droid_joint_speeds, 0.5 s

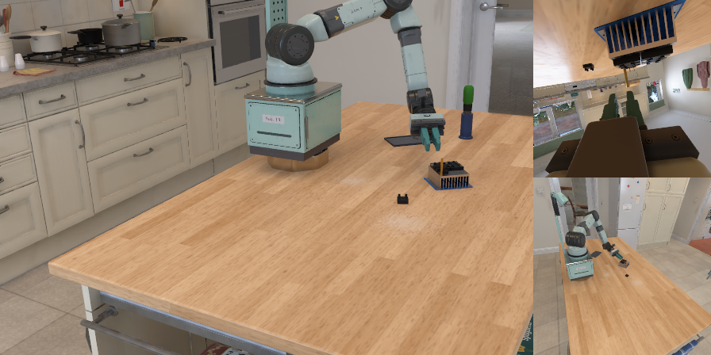R joints -56 68 -25 114 -69 47 -9, 434 10 108, 46 -81 -36, 87 49 0, 17. Camera 955 -1665 642, -51 79 -34, 85 53 -4

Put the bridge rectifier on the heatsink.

[0.48, -0.38, 0.19, -0.10, 0.50, 0.06, -0.55, 0.55]
